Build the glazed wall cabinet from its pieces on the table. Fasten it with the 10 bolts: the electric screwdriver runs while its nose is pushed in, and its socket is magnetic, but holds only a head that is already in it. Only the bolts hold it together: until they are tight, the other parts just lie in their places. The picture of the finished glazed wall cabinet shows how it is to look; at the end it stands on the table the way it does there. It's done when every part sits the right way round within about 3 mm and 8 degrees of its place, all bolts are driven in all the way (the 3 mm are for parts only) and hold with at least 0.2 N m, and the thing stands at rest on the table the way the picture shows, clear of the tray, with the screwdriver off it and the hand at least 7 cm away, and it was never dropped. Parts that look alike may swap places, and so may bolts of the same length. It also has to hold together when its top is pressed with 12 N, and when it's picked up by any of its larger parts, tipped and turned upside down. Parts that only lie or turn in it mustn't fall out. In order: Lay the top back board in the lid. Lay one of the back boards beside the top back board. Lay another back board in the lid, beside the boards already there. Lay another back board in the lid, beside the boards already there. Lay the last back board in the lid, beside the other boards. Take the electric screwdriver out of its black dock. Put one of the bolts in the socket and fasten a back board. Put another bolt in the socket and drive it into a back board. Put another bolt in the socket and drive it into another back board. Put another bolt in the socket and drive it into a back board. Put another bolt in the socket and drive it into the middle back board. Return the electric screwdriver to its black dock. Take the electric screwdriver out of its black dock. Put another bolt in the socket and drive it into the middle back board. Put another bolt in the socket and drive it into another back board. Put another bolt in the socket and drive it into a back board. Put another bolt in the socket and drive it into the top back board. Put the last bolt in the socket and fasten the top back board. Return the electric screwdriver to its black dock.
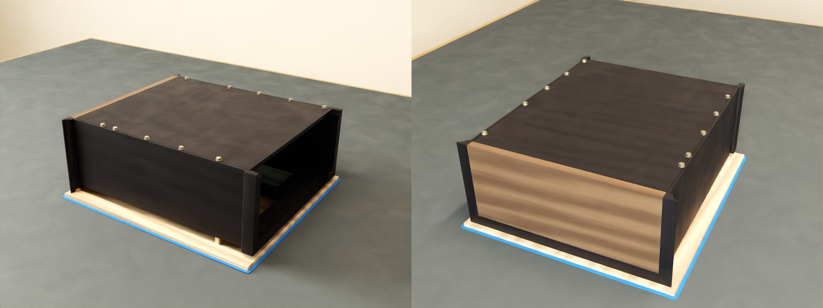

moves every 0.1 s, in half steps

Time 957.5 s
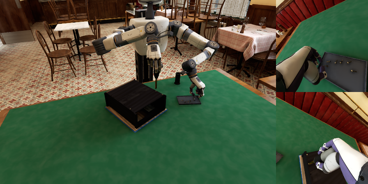C533 R523600464506600502500502400025t515523624i524561626m506565626r490543556l478542551e441574499 L593663480489599488429500570005t517467606i518438608m506457573r490460566l479461559e639608563

hold
Rt501525492
hold
hold
hold
hold
hold
hold
hold
hold
Rt500525492
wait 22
Ri498492497
hold
hold
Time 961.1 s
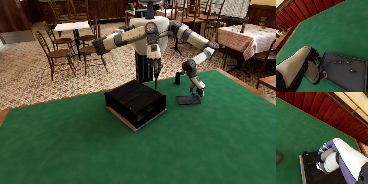C533 R523600464506600502500502400025t514523624i523561626m506565626r490543556l478542551e441574499 L593663480489599488429500570005t517467606i518438608m506457573r490460566l479461559e639608563

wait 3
Rt501524493 L498502499
L498508499
L496510499500502500500
L496510499
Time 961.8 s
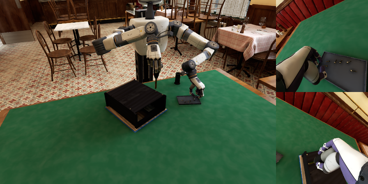C533 R523600464506600502500502400025t514523624i523561626m506565626r490543556l478542551e441574499 L592664480489599488429500571005t517467606i518438608m506457573r490460566l479461559e638609563

L497510497
L496512499
L498512499
L498512499
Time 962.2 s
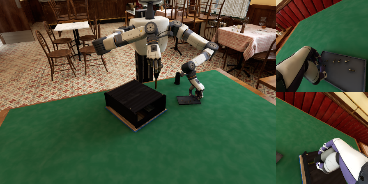C533 R523600464506600502500502400025t514523624i523561626m506565626r490543556l478542551e441574499 L592666480489599488430500571005t517467606i518438608m506457573r490460566l479461559e638610563

L500510500
L500508500
L500508500
L500506500
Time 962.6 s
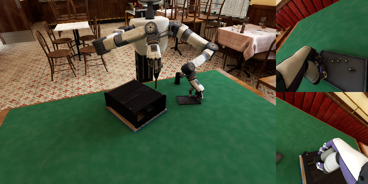C533 R523600464506600502500502400025t514523624i523561626m506565626r490543556l478542551e441574499 L592668479489599488430500571005t517467606i518438608m506457573r490460566l479461559e637611563

L500506500
L499508502
L500500500
Lt501501501
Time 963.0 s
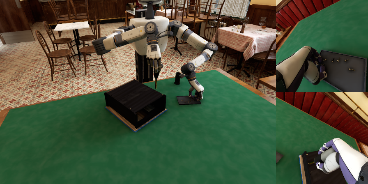C533 R523600464506600502500502400025t514523624i523561626m506565626r490543556l478542551e441574499 L591669479489599488430501571004t517467606i518439607m506457573r490460566l479461559e637611563

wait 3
Lm500500501
hold
Lt500500501
hold
Lm500499500
L499502502
L500504500t499498500i500502500
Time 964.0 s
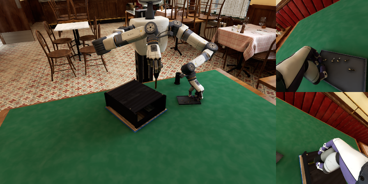C533 R523600464506600502500502400025t514523624i523561626m506565626r490543556l478542551e441574499 L591669479489599488430500571005t518467606i518438608m506456574r490460566l479461559e637611563

Lt499496500i500505500
Lt500496500
Li500505500
Li500505500
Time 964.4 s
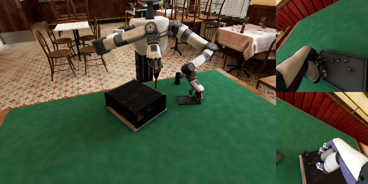C533 R523600464506600502500502400025t514523624i523561626m506565626r490543556l478542551e441574499 L591669479489599488430501571000t518463606i519444608m506456574r490460566l479461559e637611563

Lt500499500i501505500
L499504502t500498500i501505500
hold
Lt500497500
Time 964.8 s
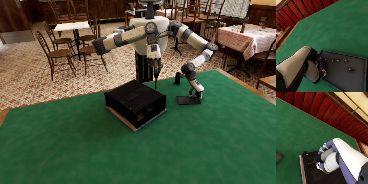C533 R523600464506600502500502400025t514523624i523561626m506565626r490543556l478542551e441574499 L591669479489599488430501571000t518462606i520448608m506456574r490460566l479461559e637611563

Lt500500499i500501499
Lt500498499i500503498m500500498r500500498l500500498
Lm500500497r500500497l501500497
Lt500497499i500504498m500500497
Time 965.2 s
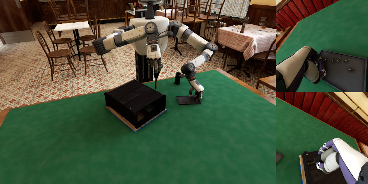C533 R523600464506600502500502400025t514523624i523561626m506565626r490543556l478542551e441574499 L591669479489599488430501571000t518462606i519448607m506456572r490460564l479461557e637611563

Lm500500497r500500497l501499497
Lm500500497r500500497
Lm500500497l500500498
Lm500500497r500500497l500500498
Lm500500497r500499498
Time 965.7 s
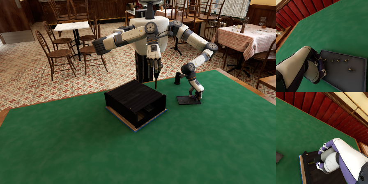C533 R523600464506600502500502400025t514523624i523561626m506565626r490543556l478542551e441574499 L591669479489599488430501571000t518462606i519449607m506456568r490460560l479460554e637611563

Lm500500497r500499498l500499499
Lm500499498l500499499
Lr500499499
hold
R506498500501500498500 L500502500r499499499
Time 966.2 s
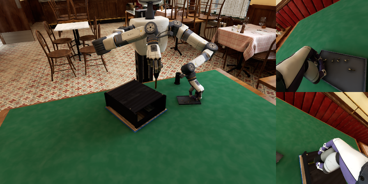C533 R523600464506600502500502400025t514523624i523561626m506565626r490543556l478542551e441574499 L591669479489599488430501571000t518462606i519448607m506455565r490459558l479459552e637611563

R525496501503500490500 L500496500
R546496501508502481500t500525493 L500488500
R565496501511502472500 L500480500499502502500
R573498501512504468500 L502478501499502504500i501503498
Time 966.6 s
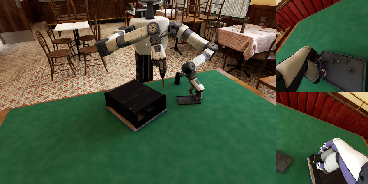C533 R534600464520598508500508400025t513523624i523561626m506565626r490543556l478542551e445576498 L591666479488599488430500572000t518462606i519449608m506455565r490458558l478459552e637610563

R574496504511504466500 L502478501495504509500
R575494506511504464500 L500482500493506515500
R575492506511504464500e529522494 L502486501491508516500
R576492504511504466500t502525492 L500486500491508516500
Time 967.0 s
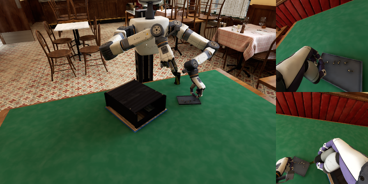C533 R550598465543589514500516401025t513523624i523561626m506565626r490543556l478542551e451581497 L591663479479596484433497575000t518461606i520449608m506455565r490458558l478459552e641609567

R576494504511502466500 L500488500490508518500
R570500505509502469500 L500488500492508519500
R553508506505502478500 L500490500492508519500
R532514506 L500488500492506519500
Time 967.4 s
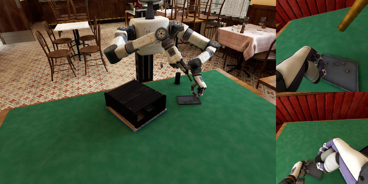C533 R563599466559579518502521402025t513523624i523561626m506565626r490543556l478542551e458587496 L591660479466592481438494578000t518461606i520449608m506455565r490458558l478459552e644609572

R513510504 L500488500492506519500
R504502501501500498500 L500488500493508517500
L500490500493508517500
Rm500484492 L502488501492508519500e514492521
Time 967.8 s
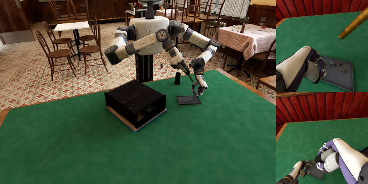C533 R564600466560578518502521402025t513523624i523561626m506565626r490543556l478542551e458588496 L590658479454586478443490582000t518461606i520449608m506455565r490458558l478459552e647609577

L502488501492506519500
L501488498492506519500
Rt503524493 L499490498494508519500
L501490498494508519500
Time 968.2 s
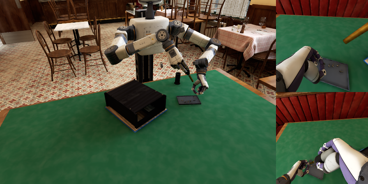C533 R564600466560578518502521402025t513523624i523561626m506565626r490543556l478542551e458588496 L590655478442578477449487585000t518461606i520449608m506455565r490458558l478459552e649608580

L501488498494508519500i500504498
L500488500495508517500t501497499
L500490500495508517500
L500490500494508519500
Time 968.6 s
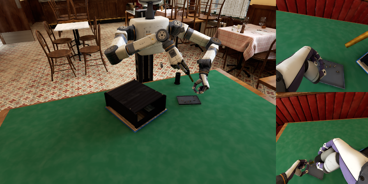C533 R564600466560578518502521402025t514523624i523561626m506565626r490543556l478542551e458588496 L589653478432570478455485588000t518461606i519449608m506455565r490458558l478459552e651607583

L501490498494506519500
L501490498494506519500
L501490498496508520500
L501488498496508520500
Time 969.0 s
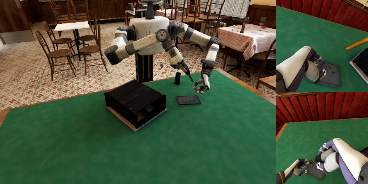C533 R564600466560578518502521402025t514523624i523561626m506565626r490543556l478542551e458588496 L589651478423560479461482590000t518461606i519449608m506455565r490458558l478459552e652606585

L501488498497508518500
L498490499497508518500
L498490499497506518500
L498490499496506520500
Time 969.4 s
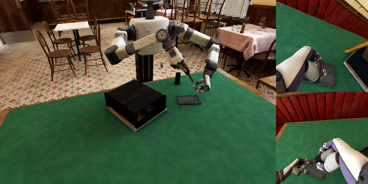C533 R564600466560578518502521402025t514523624i523561626m506565626r490543556l478542551e458588496 L589649477415550482468480593000t518461606i519449608m506455565r490458558l478459552e652607585

Rt503525492 L499490498496508520500
L499490498496508520500
L499490498496508520500
L498490499496506520500
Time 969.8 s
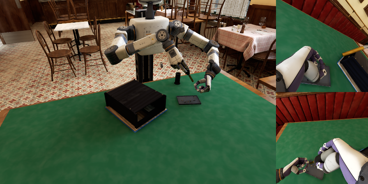C533 R564600466560578518502521402025t514523624i523561626m506565626r490543556l478542551e458588496 L588646477408536486477479595000t518461606i519449608m506455565r490458558l478459552e649613586

L498490499499506518500
L499490498499508518500
L497490497498508520500
L497490497498508520500
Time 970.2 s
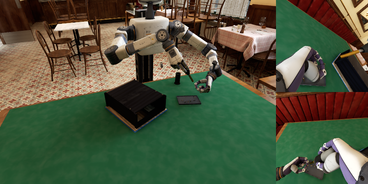C533 R564600466560578518502521402025t514523624i523561626m506565626r490543556l478542551e458588496 L587643477403523490485477596000t518461606i519449608m506455565r490458558l478459552e646619586

L496490499499508518500
L499492498499508518500t500497498
L497492497500506519500e485516489
L496492499500508521500
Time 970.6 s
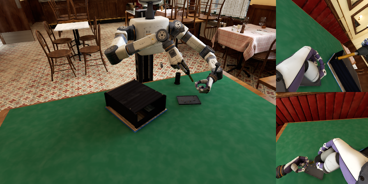C533 R564600466560578518502521402025t514523624i523561626m506565626r490543556l478542551e458588496 L587641476401510495493476597000t518461606i519449608m506455565r490458558l478459552e642624584

L498490499499508518500
L498492499499508518500
L497490497500506519500
L495490496500506519500
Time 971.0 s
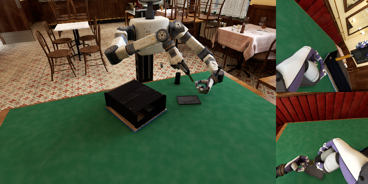C533 R564600466560578518502521402025t514523624i523561626m506565626r490543556l478542551e458588496 L586639476400497500501476597000t518461606i519449608m506455565r490458558l478459552e638627582

L495486496500508519500
L493484496499506516500
L489480495499504510500
L485478495501502504500
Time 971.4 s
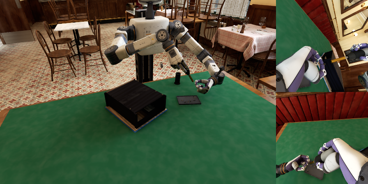C533 R564600466560578518502521402025t514523624i523561626m506565626r490543556l478542551e458588496 L585635475401488504507477597000t518461606i519449608m506455565r490458558l478459552e635629579

Rt503525492 L486480498
L492484500
Rm499484493
hold
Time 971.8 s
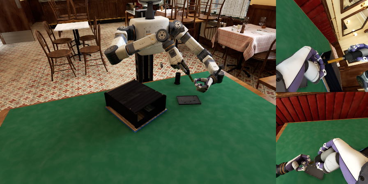C533 R564600466560578518502521402025t514523624i523561626m506565626r490543556l478542551e458588496 L583632475401488504507476597000t518461606i519449608m506455565r490458558l478459552e636628579

hold
hold
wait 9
Lt499497499
hold
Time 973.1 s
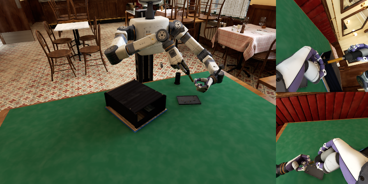C533 R564600466560578518502521402025t514523624i523561626m505565626r490543556l478542551e458588496 L583632475401487504507476597000t518461606i519449608m506455565r490458558l478459552e636628579

hold
Li501504497
hold
hold
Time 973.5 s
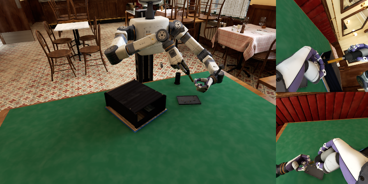C533 R564600466560578518502521402025t514523624i523561626m505565626r490543556l478542551e458588496 L583632475401487504507476597000t517461606i519449608m506455565r490458558l478459552e636628579

hold
hold
hold
hold
Rt502524492
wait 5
Lt501497498
hold
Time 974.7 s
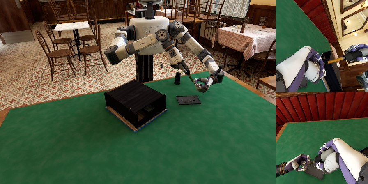C533 R564600466560578518502521402025t514523624i523561626m505565626r490543556l478542551e458588496 L583632475401488504507476597000t517461606i519449608m506455565r490458558l478459552e636628579

hold
Lt500497499
hold
L498498499
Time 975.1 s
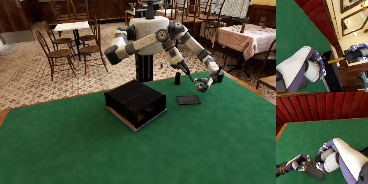C533 R564600466560578518502521402025t514523624i523561626m505565626r490543556l478542551e458588496 L583632475401488504507476597000t517462606i519449608m506455565r490458558l478459552e636628579

R499498502502504501500 L492498498501496504500
R498498501504506501500 L489498495499494510500
R498498501505508504500 L489498495498492512500
R498498499505508504500t501525493 L491498495499492510500e481524507
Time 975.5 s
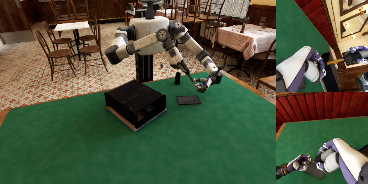C533 R564600466559578518498523403025t514523624i523561626m505565626r490543556l478542551e459588496 L582632474402482501505477597000t517462606i519449608m506455565r490458558l478459552e634631580

L492496498500496506500
L494498500
L496496499
L494498498
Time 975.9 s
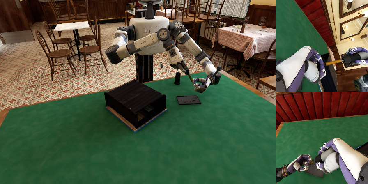C533 R564600466559579518496525403025t514523624i523561626m505565626r490543556l478542551e460587496 L580631473402480499504477597000t517461606i519449607m506455565r490458558l478459552e632633580

L496498499
hold
L498498501
L498498501
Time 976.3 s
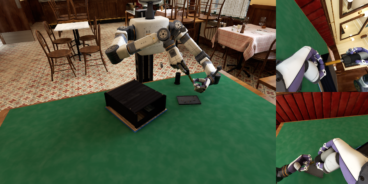C533 R564600466559579518496524403025t514523624i523561626m505565626r490543556l478542551e460587496 L580631473402480499504477597000t517461606i519449607m506455565r490458558l478459552e632633580

L498498499499500496500
L500496500499502491500
L502496501499504483500t501497498
L502496501499506475500
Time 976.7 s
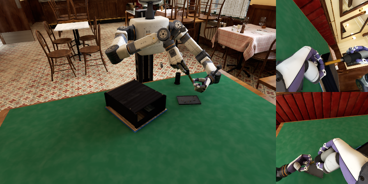C533 R564600466559579518496524403025t514523624i523561626m505565626r490543556l478542551e460587496 L580631473401485500503477597000t517461606i519449607m506455565r490458558l478459552e634631579

Rt502525492 L502496501499508468500i501503498
L502496499500508466500
L502494499498508466500
L502494499498508466500
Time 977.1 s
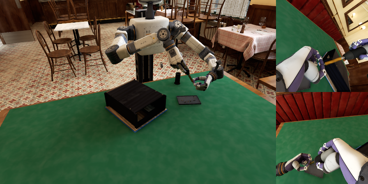C533 R564600466559579518496524403025t514523624i523561626m505565626r490543556l478542551e460587496 L580631473400508505503477597000t518462606i520449607m506455565r490458558l478459552e639623576

L504494499499506468500
R499498502502502501500 L502494499499504468500
R500500500506510502500e507490498 L502494501496500472500
R500498500508514502500 L500494500494498477500
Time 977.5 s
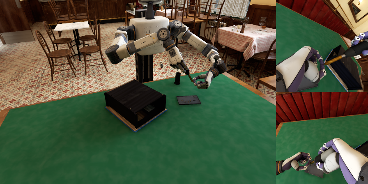C533 R564600466559579517494526404025t514523624i523561626m505565626r490543556l478542551e460587496 L581631473405529508501477597000t518462606i520449607m506455565r490458558l478459552e642616574

R501498502502502501500 L500498500499502491500
R501498502492488498500 L500498500504506501500i500503499
R499500502487480496500 L498500499508510509500
R498500499489480496500 L498500499505508510500
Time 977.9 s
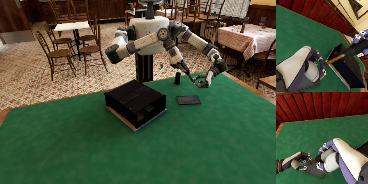C533 R564600466559579518498523403025t514523624i523561626m505565626r490543556l478542551e459587496 L581631473405531511504476597000t518462606i520449607m506455565r490458558l478459552e642615573

R499500502496494499500 L498500501502502507500
R501498502504506501500 L499498502498496501500
R503496503504508501500
Li500503498
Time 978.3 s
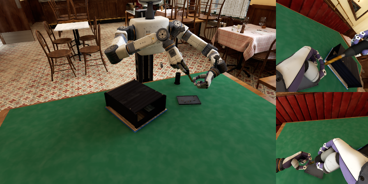C533 R564600467559579518499523403025t514523624i523561625m505565626r490543556l478542551e459587496 L581631473405528511504476597000t518462606i520449608m506455565r490458558l478459552e642616573

R500500500
hold
Lt501496498
hold
hold
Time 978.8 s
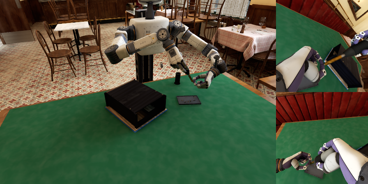C533 R564600466559579518498523403025t514523624i523561625m505565626r490543556l478542551e459587496 L581631473405528511504476597000t518462606i519449608m506455565r490458558l478459552e642616573

hold
L500500500t501497499
Li500502499
L502504501t500498499m500501501r500500501l500500501
L504506501m500501502
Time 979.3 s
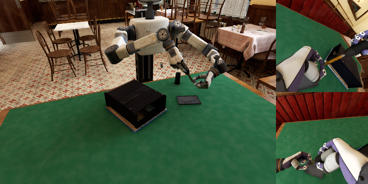C533 R564600466559579518498523403025t514523624i523561626m505565626r490543556l478542551e459587496 L581631473405528511504477597000t518462606i519449608m506456565r490458558l478459553e641616573

L505508504i500501499r500500502l500500502
Lm500500502
Lm500500502l501501501
L500500500r500500501l501501501
hold
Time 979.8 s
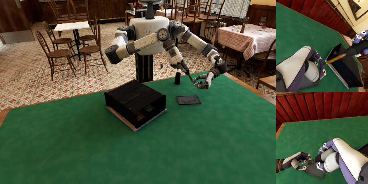C533 R564600466559579518498523403025t514523624i523561626m505565626r490543556l478542551e459587496 L582632473405528511504476597000t518461606i519449608m506456568r490458560l479460555e642616574

Lm500500501
hold
hold
Lr500500501
Rt503525492
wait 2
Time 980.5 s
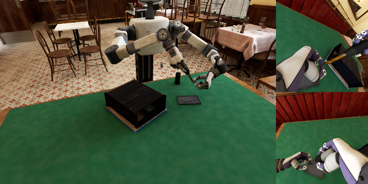C533 R564600466559579518498523403025t514523624i523561626m505565626r490543556l478542551e459587496 L582632473405528511504476597000t518461606i519449608m506456568r490458561l479460555e641616574

hold
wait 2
Lt501497499i501503499
Li501503498m500500499r500500498l500499499
Rt502525492 Lt501496498i501504498m500499498l500499498
